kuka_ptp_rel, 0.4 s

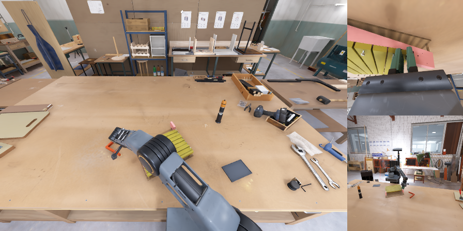R joints -50 60 61 -24 58 92, 500 419 835, 29 -19 -94, 50 87 -2, 11. Torso joints 470. Base. Camera 25 167 1507, 76 1 -65, 1 -100 0

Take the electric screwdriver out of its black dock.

PTP_REL {A1 -0.05, A2 -1.17, A3 0.33, A4 0.21, A5 0.78, A6 -0.35}
